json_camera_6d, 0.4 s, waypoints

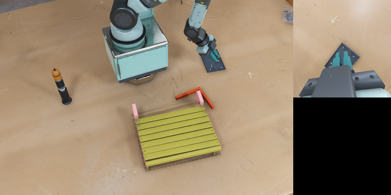R 339 -196 1598, 58 54 60, -48 83 -28, 12. Camera 1219, -5 -62 -78
{"arm": {"position": [0.339, -0.196, 1.598], "rotation": [0.656, 0.122, -0.744, -0.477, 0.831, -0.285], "gripper": 0.012}}

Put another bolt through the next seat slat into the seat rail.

{"arm": {"position": [0.334, -0.190, 1.598], "rotation": [0.375, 0.489, -0.787, -0.862, 0.496, -0.102], "gripper": 0.012}}
